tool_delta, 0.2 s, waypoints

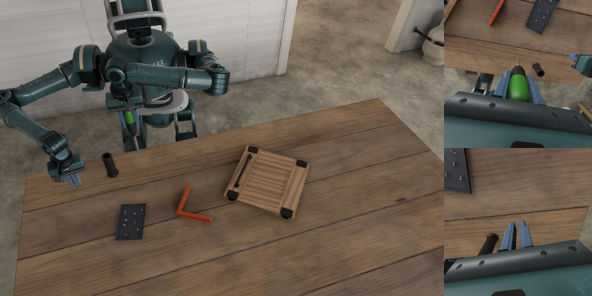R -530 971 728, 0 100 1, -91 1 -41, 9. L -311 771 837, 0 100 -1, -97 0 -24, 32. Base. Camera 1847, 0 73 68, 100 0 0

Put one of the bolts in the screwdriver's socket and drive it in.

R535475503500500496501 L506452499501500515468 B500500500
